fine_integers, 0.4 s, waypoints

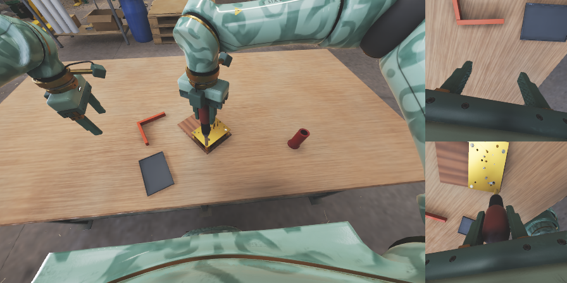R 458 -9 200, 0 1 -100, -50 -87 -1, 35. L 491 317 183, 0 0 -100, -98 -20 0, 80. Base. Camera 172 -6 512, 54 -5 -84, -9 -100 0
45847,-949,19953,-30264,8067,-7,3539,49124,31660,18255,24307,-19828,-15,7988,0,0,0

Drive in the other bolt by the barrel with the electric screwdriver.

45810,-928,19802,-30319,8107,-97,2541,49141,31615,18240,24307,-19825,-25,7988,15,46,0
